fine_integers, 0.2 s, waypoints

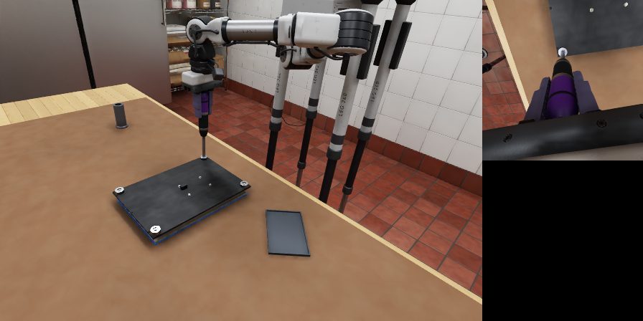R 628 -23 194, 0 1 -100, 99 10 0, 29. Base. Camera 1101 641 529, -59 -61 -52, -74 67 6
62800,-2250,19352,-20984,-23303,-80,2946,0,0,0

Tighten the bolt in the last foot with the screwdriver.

62859,-2169,18758,-20985,-23292,-85,12,3,-3,1
